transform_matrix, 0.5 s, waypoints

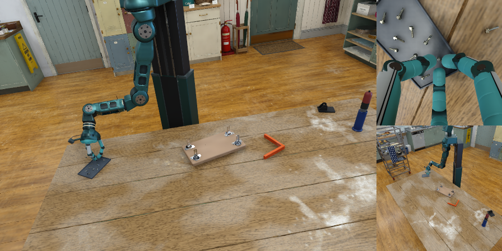R 424 -221 28, 19 8 -98, -90 -38 -20, 10, tips 0 -14 153, 12 7 152, -12 7 152. Base. Camera 1107 736 870, -72 -40 -56, -41 90 -11
matrix: 0.385 -0.904 0.188 0.424 -0.923 -0.377 0.079 -0.221 0.000 -0.204 -0.979 0.028; gripper: 0.010; thumb: 0.000 -0.014 0.153; index: 0.012 0.007 0.152; middle: -0.012 0.007 0.152
base: 0.000 0.000 0.000

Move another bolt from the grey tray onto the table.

matrix: 0.379 -0.906 0.189 0.427 -0.926 -0.371 0.077 -0.221 0.000 -0.204 -0.979 0.018; gripper: 0.011; thumb: 0.000 -0.014 0.152
